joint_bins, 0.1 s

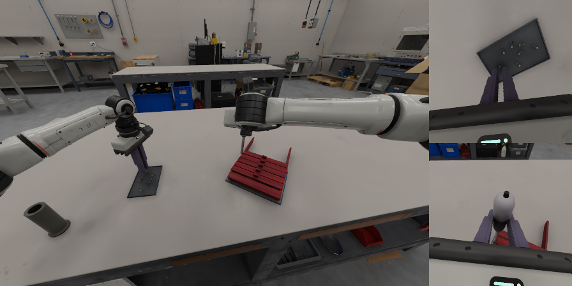R joints 105 23 -99 98 -133 82 91, 648 -97 187, 81 -14 -56, -17 -99 0, 30. L joints 83 41 -77 70 -99 96 -72, 569 308 28, 0 2 -100, -98 19 0, 10. Torso joints 221. Base. Camera 158 3 447, 82 3 -57, 4 -100 0

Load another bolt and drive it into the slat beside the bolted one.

127 128 128 128 127 128 129 39 128 128 128 128 128 128 128 20 128 128 128 128
